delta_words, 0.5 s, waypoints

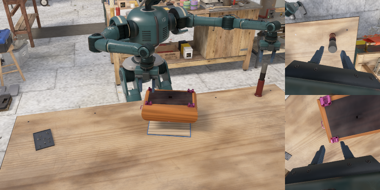R 5 722 1218, 0 100 0, 99 0 -13, 50. L 732 744 1575, 0 100 0, 99 0 -13, 54. Base. Camera 994, -1 53 85, 100 3 0

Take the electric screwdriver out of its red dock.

R right 0 tipaway 0 L down 84 near 1 tipaway 0 B500500500
